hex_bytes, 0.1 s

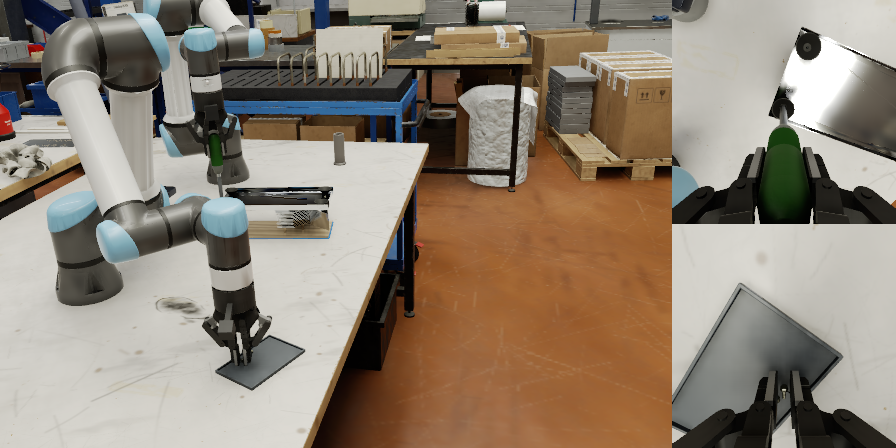R -208 673 1020, 0 100 0, -100 0 4, 10. L -337 442 1633, 2 100 0, 96 -2 27, 30. Camera 703, -2 38 92, 100 4 0

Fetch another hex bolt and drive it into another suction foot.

8027FF806800800800E1F800800800800800800FFF
